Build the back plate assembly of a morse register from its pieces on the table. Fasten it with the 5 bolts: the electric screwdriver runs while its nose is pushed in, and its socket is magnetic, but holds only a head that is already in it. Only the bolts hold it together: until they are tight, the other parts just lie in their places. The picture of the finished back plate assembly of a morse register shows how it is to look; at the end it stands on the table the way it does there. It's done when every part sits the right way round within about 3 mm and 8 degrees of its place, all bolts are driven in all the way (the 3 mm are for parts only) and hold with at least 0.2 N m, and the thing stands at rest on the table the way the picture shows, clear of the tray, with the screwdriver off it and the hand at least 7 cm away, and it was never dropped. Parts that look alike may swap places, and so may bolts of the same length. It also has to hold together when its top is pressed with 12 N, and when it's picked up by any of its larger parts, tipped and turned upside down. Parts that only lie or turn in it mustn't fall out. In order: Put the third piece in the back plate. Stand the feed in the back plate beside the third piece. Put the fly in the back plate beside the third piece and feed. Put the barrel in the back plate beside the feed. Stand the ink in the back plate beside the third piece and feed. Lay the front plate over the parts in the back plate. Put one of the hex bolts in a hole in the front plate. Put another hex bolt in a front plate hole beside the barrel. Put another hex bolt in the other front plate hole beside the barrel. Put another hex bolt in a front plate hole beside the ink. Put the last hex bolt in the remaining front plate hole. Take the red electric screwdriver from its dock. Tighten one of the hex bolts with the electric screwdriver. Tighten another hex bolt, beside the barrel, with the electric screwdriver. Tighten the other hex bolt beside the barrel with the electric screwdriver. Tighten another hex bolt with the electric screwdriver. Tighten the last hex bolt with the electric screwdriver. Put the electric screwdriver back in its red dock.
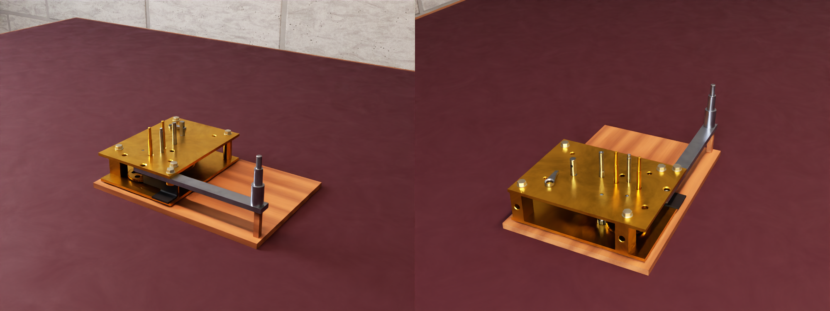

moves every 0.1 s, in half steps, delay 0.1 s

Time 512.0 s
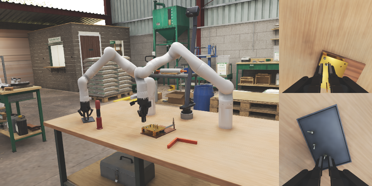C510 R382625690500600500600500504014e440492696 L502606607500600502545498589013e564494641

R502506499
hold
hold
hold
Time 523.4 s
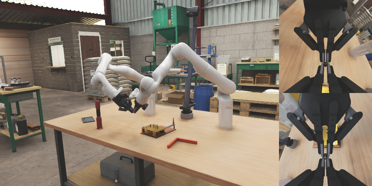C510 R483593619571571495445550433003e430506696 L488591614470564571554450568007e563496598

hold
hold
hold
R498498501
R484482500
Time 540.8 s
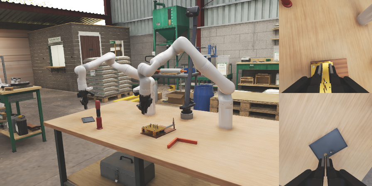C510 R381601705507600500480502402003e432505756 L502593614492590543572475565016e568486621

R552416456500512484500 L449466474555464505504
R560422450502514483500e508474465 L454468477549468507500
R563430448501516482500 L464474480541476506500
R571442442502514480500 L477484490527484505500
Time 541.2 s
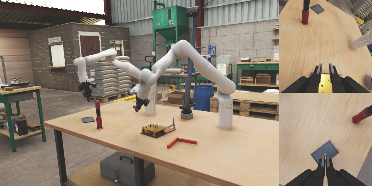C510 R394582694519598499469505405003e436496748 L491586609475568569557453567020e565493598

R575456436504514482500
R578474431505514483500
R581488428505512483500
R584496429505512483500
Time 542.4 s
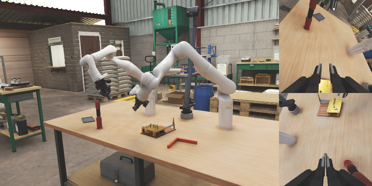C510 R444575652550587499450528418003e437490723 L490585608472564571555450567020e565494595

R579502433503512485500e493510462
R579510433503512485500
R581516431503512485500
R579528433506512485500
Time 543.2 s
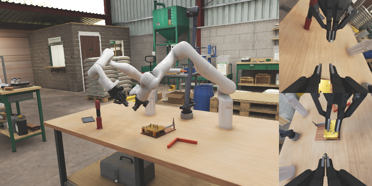C510 R475584626566575497445545429003e434497703 L490585608472564572555450567020e565494595

R543544461503508490500
R526528475501506494500
R511512489
hold
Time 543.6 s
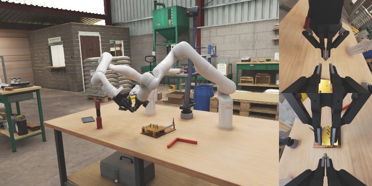C510 R483592619570571495445550433003e431505695 L490585608472564572555449567020e564494595

R498500501500500500500
R498500501
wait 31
L498504504500500500503
L494510512498500501503
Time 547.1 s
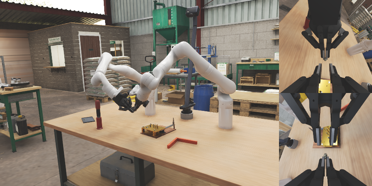C510 R483592619570571495445550433003e431505695 L490585608472564572555450567020e564495595

L492518522497500500497
L490520526
L490520520
L494514515
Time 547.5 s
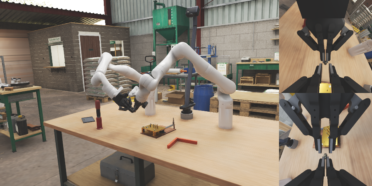C510 R483592619570571495445550433003e431505695 L488589613472565571555450567017e563496597

L497508505
hold
hold
L500500500500498500483
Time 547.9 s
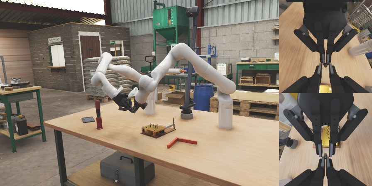C510 R483592619570571495445550433003e431505695 L488590614472565571555450567017e562496598

hold
L500498500500500500500
hold
hold
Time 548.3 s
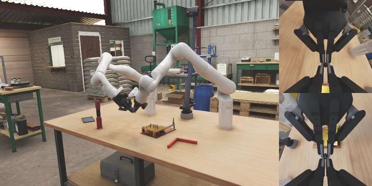C510 R483592619571571495445550433003e431505695 L488590614472565571554450568008e563496598

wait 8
R500500500500500500514
R500500500500500500505
hold
hold
hold
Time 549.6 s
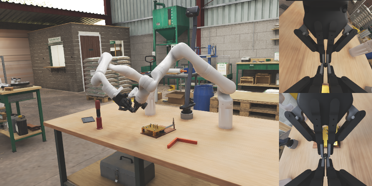C510 R483592619570571495445550433012e431505695 L487590613472565571555450567008e562496598

hold
R496496501
R480480503
R467468503e497498512
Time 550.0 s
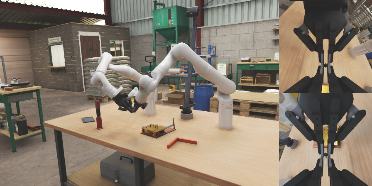C510 R482591619571571495445550433011e431505695 L487590613472565571555450567008e562496598

R474476500
R493492501
hold
hold
hold
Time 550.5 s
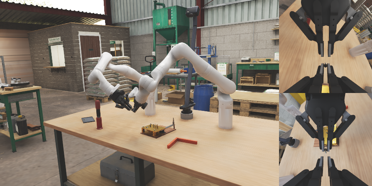C510 R478587619570571495445550433011e431505697 L488590613472565571555450567008e562496598

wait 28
R497498502503502500500 L504502499497502500500
R486488511511512501500 L521506494489508499500
R469476522522524505500 L543512489479514499500
R450464537532538508500 L566518481466522499500e518464549
R439460545540548509500 L583526476456528496500
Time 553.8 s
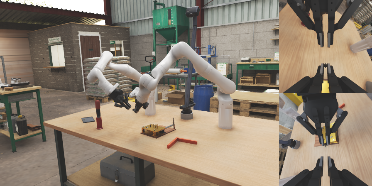C510 R475585622569572495439554442011e433501699 L492591612476570567558455568008e564493600

R433460550544552511500 L591530474453530496500
R436466548543552509500 L594532474451532496500
R433474550543552509500 L594530477451532496500
R431484552542552508503 L592524478451532496500
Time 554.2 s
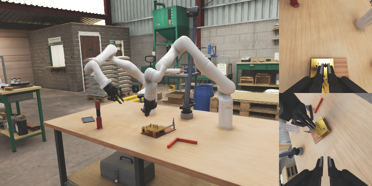C510 R460577633560579494420560492011e442486706 L513599607490590542573478564008e572482617

R428490551540554509500 L594524474451532496500
R425496554539556510497 L590524475453530496500
R428498554537556512500 L572530479461524495500
R428498554536556510500 L552534485472518497500
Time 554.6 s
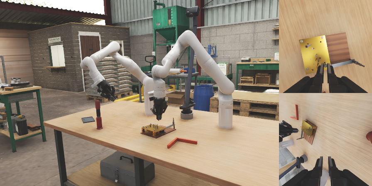C510 R445575644553585494424550541010e447481708 L531604602498599513586495551008e582475630

R429502556533556510500e509490511 L528534491483510498500
R426506558533558510500 L509528495
R426504555531560511500 L502516499
R426502555531560511500
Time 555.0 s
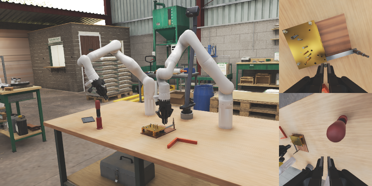C510 R432575654546589495443534575010e449480710 L536610600499600503589499546008e581475633

R424498555530560512500
R422500556527560512500
R425498557526562513500
R428498554524562511500
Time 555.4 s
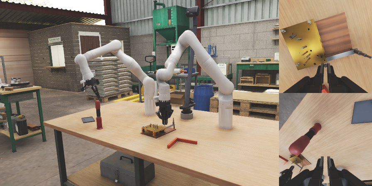C510 R414575667536593496487510599010e450479711 L536610600499600502589499546008e581476633

R430502553521562511500
R430508553521564511500
R434518549520564512500
R441530544519564511503e490508503
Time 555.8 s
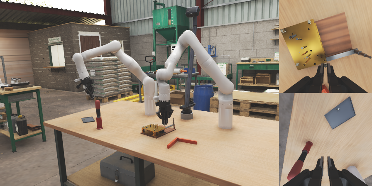C510 R399576679526596497533494594010e448480710 L536610600499600502589499546008e581476633

R445550540517564512503
R450564537516566513503
R458574528513564513496
R461576525511564511500
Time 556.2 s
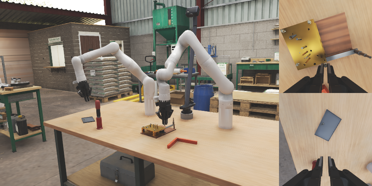C510 R388587687517599498573489567013e445483709 L536610600499600503589499546008e581476633

R465580527510566513500
R467582526508566514500
R466582524507566515500
R469582522506564513500
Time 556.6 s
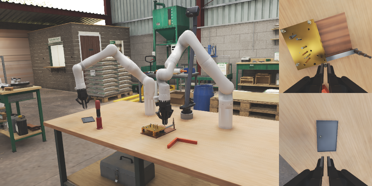C510 R380603693508600499597493525008e442487705 L536610600499600503589499546008e581476633

R473566521504554512500
R481546515502538509500
R491522507502520506500
R497508502
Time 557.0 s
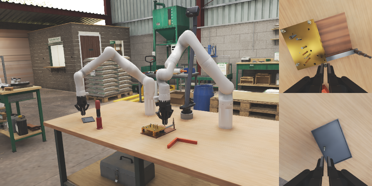C510 R375616697501600500599499490008e439491702 L536610600499600503589499546008e581476633

hold
hold
hold
hold
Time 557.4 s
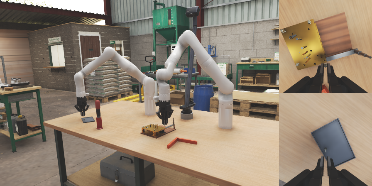C510 R375616697500600501599500489008e439491702 L536610600499600503589499546008e581476633

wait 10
L500504500
L497508500
L497512500
L496510498
L497508500
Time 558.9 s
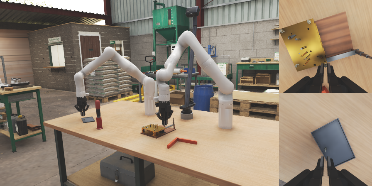C510 R375616697500600501599500489008e439491702 L536612600500600503589499546008e579477633

L497506500
L497506500
L500506500
L500506500
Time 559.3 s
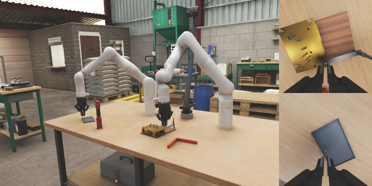C510 R375616697500600501599500489008e439491702 L535614600500600503589499546008e578478633

L503506500
L500506500
L500500500
hold
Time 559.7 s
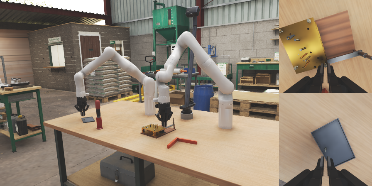C510 R375616697500600501599500489008e439491702 L536614600500600503589499546008e578478632

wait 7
L500498500
hold
hold
L500502500
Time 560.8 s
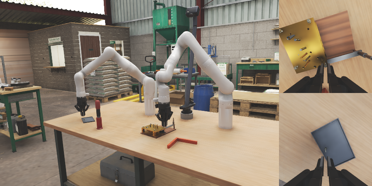C510 R375616697500600501599500489008e439491702 L536614600499600503589499546008e579477633

L498504501
L501506502
hold
L501504502
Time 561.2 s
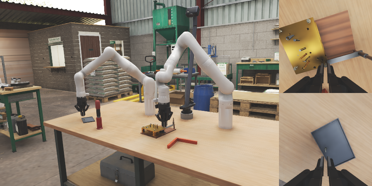C510 R375616697500600501599500489008e439491702 L536614600499600502589499546008e578478633

L500506503
L498506501
hold
L499500498
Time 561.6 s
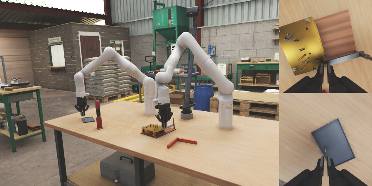C510 R375616697500600501599500489008e439491702 L535615600500600502589499546008e577478633

L499500498
hold
hold
hold
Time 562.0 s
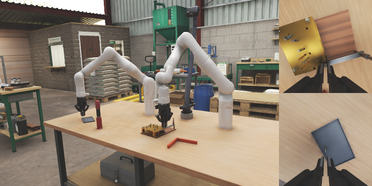C510 R375616697500600501599500489008e439491702 L535615600500600503589499546008e577478632

hold
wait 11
L500500500500500500515
R500504500 L500500500500500500506
R500512500
